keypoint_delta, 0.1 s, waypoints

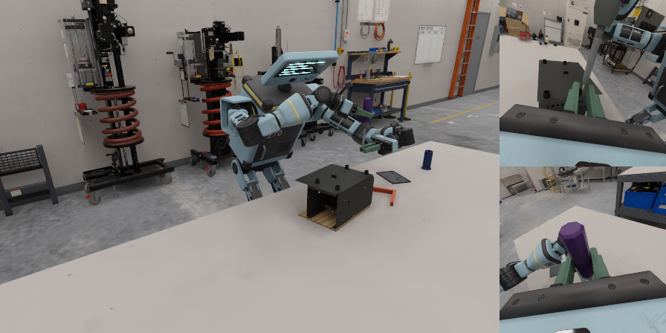R 466 250 1227, 93 38 -3, -4 0 -100, 29. L 467 398 1230, -94 14 -32, -32 0 95, 14. Base. Camera 624, -1 35 94, 100 4 0

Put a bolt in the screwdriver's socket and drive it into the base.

R500500501499500470501500528 L500500500500499500500499500 B500500500
